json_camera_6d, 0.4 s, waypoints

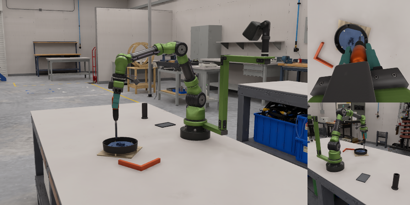R -189 13 1605, -17 98 15, -15 -17 97, 36. Camera 513, 0 -98 -17
{"arm": {"position": [-0.189, 0.013, 1.605], "rotation": [-0.975, -0.139, -0.175, -0.151, -0.171, 0.974], "gripper": 0.036}}

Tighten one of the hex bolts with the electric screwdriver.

{"arm": {"position": [-0.190, 0.015, 1.606], "rotation": [-0.975, -0.139, -0.175, -0.151, -0.170, 0.974], "gripper": 0.000}}
